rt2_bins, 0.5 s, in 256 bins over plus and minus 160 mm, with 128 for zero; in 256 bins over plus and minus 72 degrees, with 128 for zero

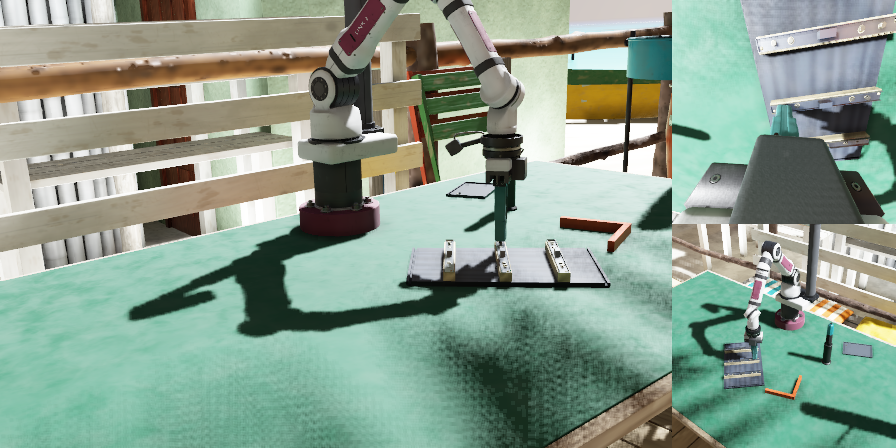R 379 68 44, 0 0 -100, 51 -86 0, 0. Camera 1165 -850 396, -78 56 -26, 60 80 -5

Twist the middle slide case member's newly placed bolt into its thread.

0 128 128 125 128 128 155 255
